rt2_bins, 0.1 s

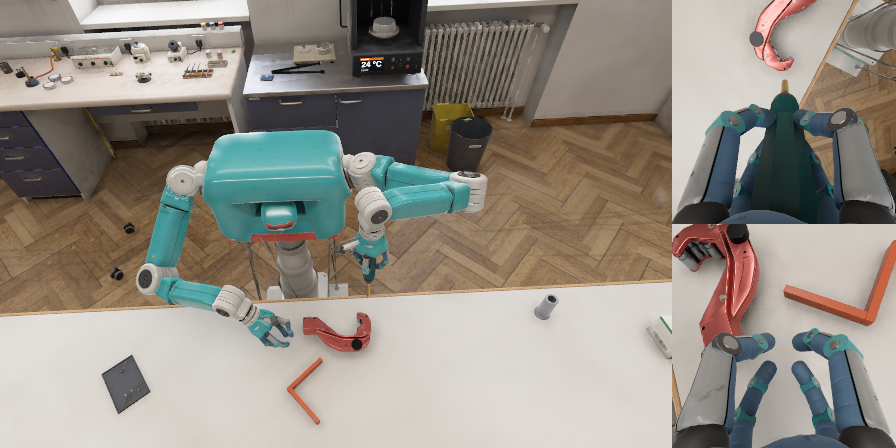R 433 16 844, 18 64 -75, 39 -74 -54, 26, tips 0 -20 123, 19 0 123, 0 20 123, -19 0 123. L 346 268 1087, 1 -1 -100, -36 -93 0, 25, tips 0 20 122, 19 0 123, 0 -19 123, -20 0 123. Base. Camera 956 196 1930, -67 -1 -74, 2 100 -4

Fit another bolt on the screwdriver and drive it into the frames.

0 132 112 126 123 133 124 194 128 128 128 128 128 128 128 128 128 128 128 128 128 128 128 128 128 129 234 128 128 128 128 128 128 128 129 128 128 128 128 128 128 128
